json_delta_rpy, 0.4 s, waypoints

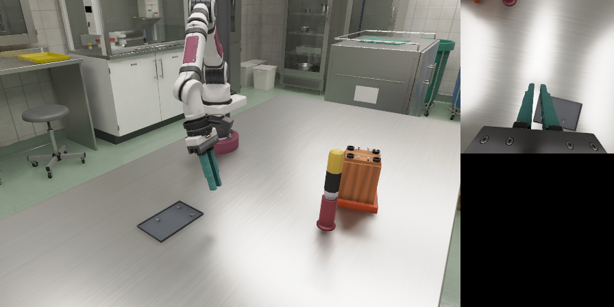R 286 -372 101, 28 3 -96, 9 -100 0, 12. Camera 745 -935 530, -53 73 -43, 81 59 0

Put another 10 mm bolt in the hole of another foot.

{"arm": {"position": {"x": -89.8, "y": -106.6, "z": -53.8}, "rotation": {"roll": -2.2, "pitch": 19.3, "yaw": -9.6}}}
